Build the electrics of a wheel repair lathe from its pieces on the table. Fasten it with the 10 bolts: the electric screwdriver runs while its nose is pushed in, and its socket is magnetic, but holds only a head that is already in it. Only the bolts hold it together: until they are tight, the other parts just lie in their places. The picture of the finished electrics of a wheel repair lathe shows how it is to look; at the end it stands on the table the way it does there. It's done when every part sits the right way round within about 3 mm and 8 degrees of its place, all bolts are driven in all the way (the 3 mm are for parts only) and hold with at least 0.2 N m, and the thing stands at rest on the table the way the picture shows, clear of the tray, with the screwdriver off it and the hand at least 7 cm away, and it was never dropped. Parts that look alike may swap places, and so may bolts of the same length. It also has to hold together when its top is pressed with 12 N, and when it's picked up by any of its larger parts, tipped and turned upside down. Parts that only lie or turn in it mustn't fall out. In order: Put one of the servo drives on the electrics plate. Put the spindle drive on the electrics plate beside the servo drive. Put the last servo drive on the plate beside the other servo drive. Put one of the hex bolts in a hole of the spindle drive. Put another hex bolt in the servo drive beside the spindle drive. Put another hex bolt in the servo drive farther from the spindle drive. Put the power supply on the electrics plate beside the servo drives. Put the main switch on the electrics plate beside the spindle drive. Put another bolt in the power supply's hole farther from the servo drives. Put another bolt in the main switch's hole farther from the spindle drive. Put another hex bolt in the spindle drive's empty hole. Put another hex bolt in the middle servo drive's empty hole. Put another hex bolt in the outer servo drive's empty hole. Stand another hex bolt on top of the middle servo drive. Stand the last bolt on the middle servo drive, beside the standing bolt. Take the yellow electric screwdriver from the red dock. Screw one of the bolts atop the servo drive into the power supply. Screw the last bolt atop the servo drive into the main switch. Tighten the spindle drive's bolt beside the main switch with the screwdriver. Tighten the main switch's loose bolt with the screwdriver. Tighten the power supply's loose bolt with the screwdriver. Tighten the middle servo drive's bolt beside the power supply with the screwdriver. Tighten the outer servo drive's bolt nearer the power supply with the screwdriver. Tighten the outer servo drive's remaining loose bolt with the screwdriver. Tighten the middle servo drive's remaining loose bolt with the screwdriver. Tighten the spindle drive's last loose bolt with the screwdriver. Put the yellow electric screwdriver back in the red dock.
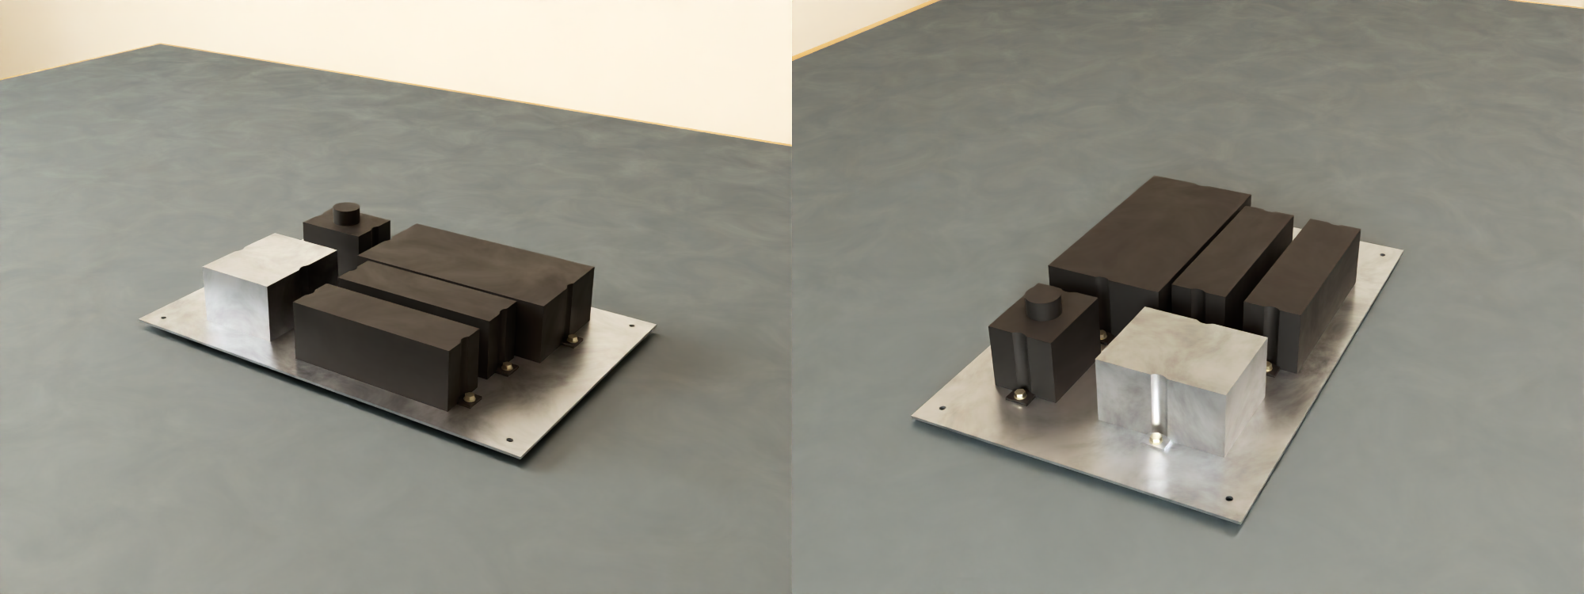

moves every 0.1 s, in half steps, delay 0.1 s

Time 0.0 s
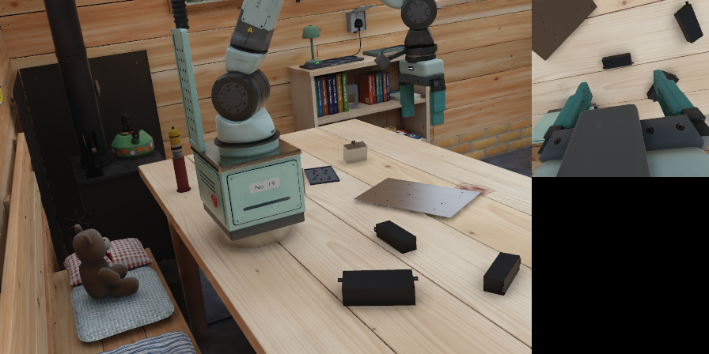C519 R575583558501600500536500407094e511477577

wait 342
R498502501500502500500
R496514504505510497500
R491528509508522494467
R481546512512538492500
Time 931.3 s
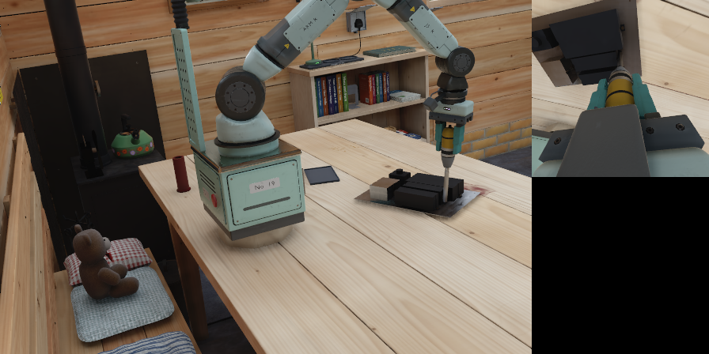C519 R602617602494600505574508433035e547504587

hold
hold
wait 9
R501502502
R501504502
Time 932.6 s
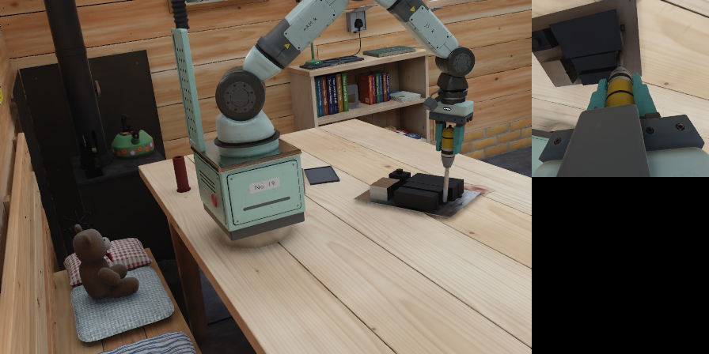C519 R602617602494600505574508433035e547504587

R501508502
R498512501
R499512503
R499512503
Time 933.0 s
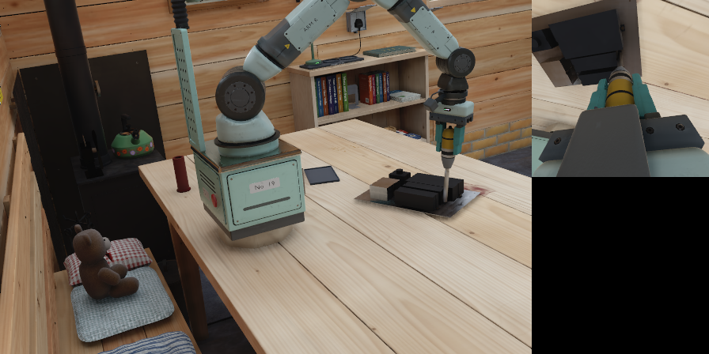C519 R602618602494600505574508433035e547504588

hold
hold
hold
hold
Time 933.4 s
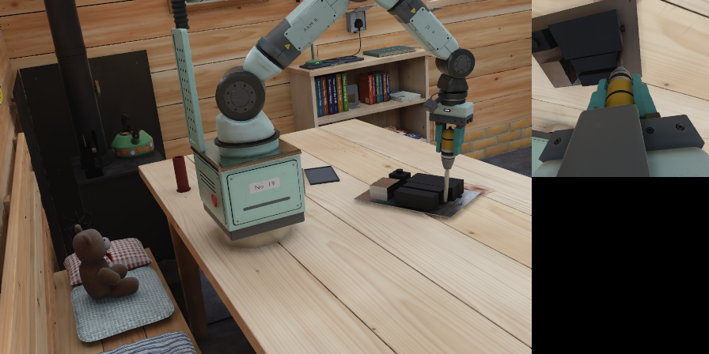C519 R603618602494600505574507433035e547504588

hold
hold
hold
hold
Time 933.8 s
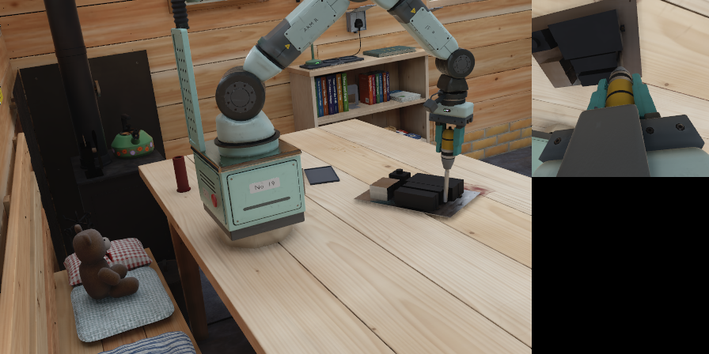C519 R603618602494600505574507433035e547504588

hold
hold
hold
hold
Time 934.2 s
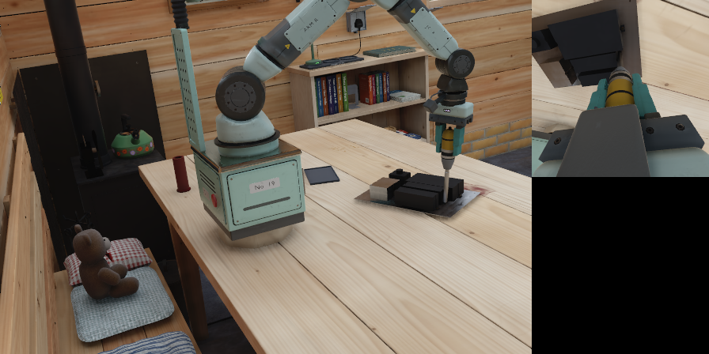C519 R603619602494600505574507433035e547504588

hold
hold
hold
hold
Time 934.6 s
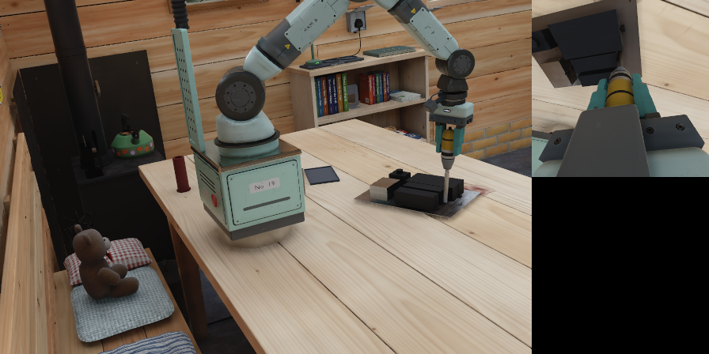C519 R603619602494600505574508433035e548504588

hold
hold
hold
R500508500
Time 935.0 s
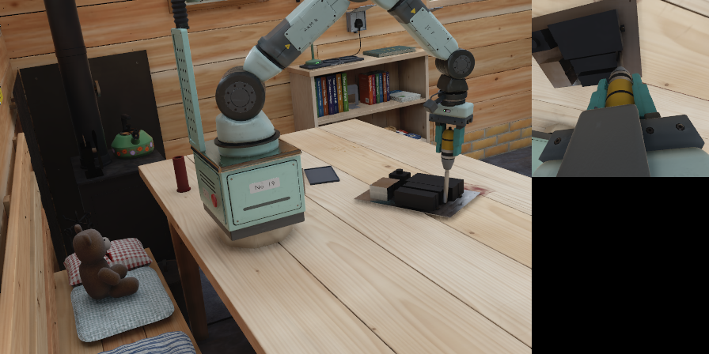C519 R603619602494600505574507433035e548504588

hold
hold
hold
hold
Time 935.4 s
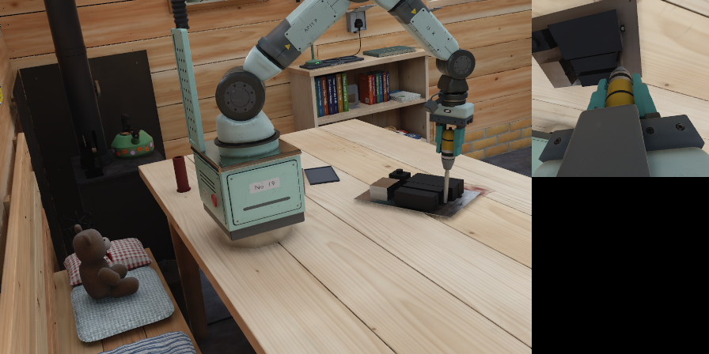C519 R603619602494600505574508433035e548505588

hold
R499508503
hold
hold
